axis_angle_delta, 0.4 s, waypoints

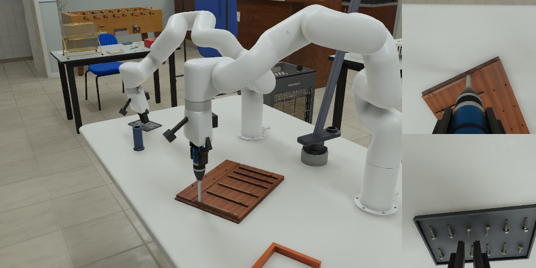R 428 -702 46, -24 -6 -97, 21 -98 0, 10. L 534 59 189, -1 -4 -100, 0 -100 4, 37. Camera 1018 978 688, -44 -81 -39, -88 48 -3

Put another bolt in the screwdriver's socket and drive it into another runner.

right position: 0.1 0.0 -0.4
left position: -0.2 0.1 -0.8; rotation: 0.41 0.91 -0.03 0.7; gripper: 2.7
